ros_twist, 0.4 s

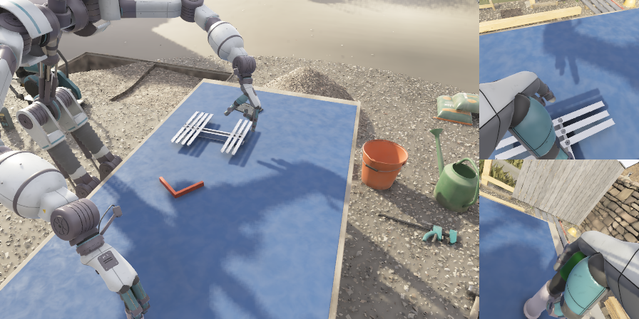R 826 -807 134, 15 -7 -99, 87 -46 17, 52, tips 21 21 153, 34 94 154, 9 94 154. L 801 169 117, -38 -42 -83, -92 8 38, 86, tips 21 14 152, 22 -130 153, 8 -55 93. Base. Camera 1234 -1228 968, -24 77 -59, 95 31 2

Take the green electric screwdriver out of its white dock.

right_twist: {linear: {x: 0.000, y: 0.000, z: -0.006}, angular: {x: 0.00, y: 0.00, z: 0.00}}
right_gripper: {position: 0.052}
right_thumb: {thumb_x: 0.000, thumb_y: 0.000, thumb_z: 0.000}
right_index: {index_x: 0.000, index_y: 0.000, index_z: 0.000}
right_middle: {middle_x: 0.000, middle_y: 0.000, middle_z: 0.000}
left_twist: {linear: {x: 0.000, y: 0.000, z: 0.000}, angular: {x: 0.00, y: 0.00, z: 0.00}}
left_gripper: {position: 0.086}
left_thumb: {thumb_x: 0.000, thumb_y: 0.000, thumb_z: 0.000}
left_index: {index_x: 0.000, index_y: 0.000, index_z: 0.000}
left_middle: {middle_x: 0.000, middle_y: 0.000, middle_z: 0.000}
cmd_vel: {linear: {x: 0.000, y: 0.000}, angular: {z: 0.000}}
